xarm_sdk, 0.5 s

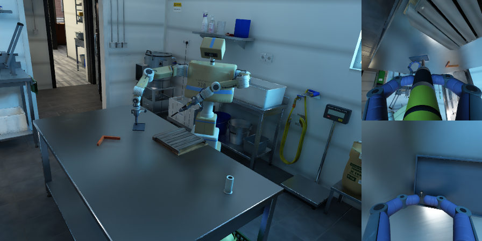R 343 -560 7, -16 -5 -99, 93 32 -16, 6, tips 0 -12 130, 0 11 130. L 393 -160 213, 4 -75 -66, 100 6 -1, 24, tips 0 22 130, 0 -19 130. Base. Camera 2329 173 894, -91 -16 -37, -20 98 7
right.set_servo_cartesian([342.7, -560.3, 7.2, -170.6, -0.3, 109.0])
right.set_gripper_position(39)
right.move_thumb(0.0, -11.7, 130.0)
right.move_index(0.0, 10.7, 130.3)
left.set_servo_cartesian([393.2, -160.3, 212.6, -179.0, 48.8, 94.3])
left.set_gripper_position(164)
left.move_thumb(0.0, 22.3, 129.7)
left.move_index(0.0, -18.6, 130.1)
base.move(0.0, 0.0, 0.0)

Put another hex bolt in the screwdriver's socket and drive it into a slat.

right.set_servo_cartesian([345.1, -560.8, 1.9, -170.8, -0.4, 109.0])
right.move_thumb(0.0, -11.5, 129.5)
right.move_index(0.0, 11.0, 130.4)
left.set_servo_cartesian([393.7, -160.1, 212.9, -179.0, 48.7, 94.3])
left.set_gripper_position(63)
left.move_thumb(0.0, 2.3, 118.3)
left.move_index(0.0, 11.1, 108.2)
